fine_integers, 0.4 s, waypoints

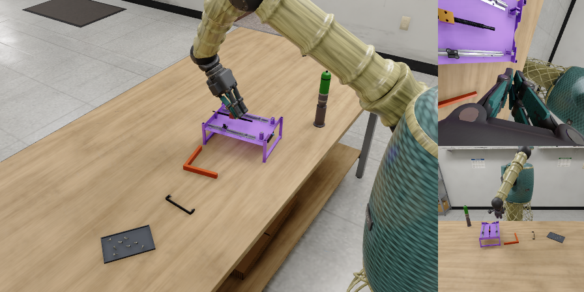R 545 -517 201, -55 23 -81, -69 42 59, 5. Base. Camera 414 646 946, 14 -78 -61, -99 -15 -3
54450,-51668,20074,13465,-23094,-6968,502,0,0,0

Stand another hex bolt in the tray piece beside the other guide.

50065,-56491,19505,6497,-24476,-5141,0,2,3,-3
